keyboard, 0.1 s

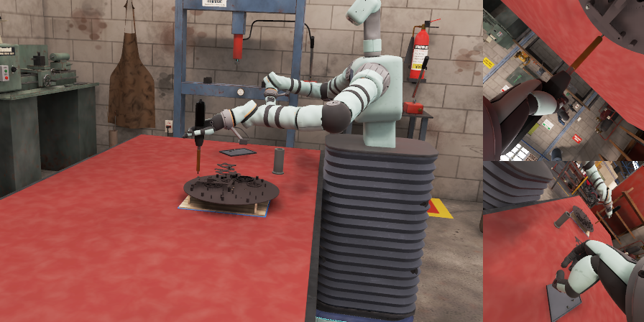R 153 350 2135, 0 100 0, -17 0 -99, 2, tips 15 29 91, 15 50 92, 6 37 62. L -144 282 1402, -64 15 -75, 72 -22 -66, 0, tips 15 -58 96, 18 -62 106, 4 -32 101. Base. Camera 501, 1 25 97, 100 -5 0

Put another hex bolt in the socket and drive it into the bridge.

L> a3 f5 s7
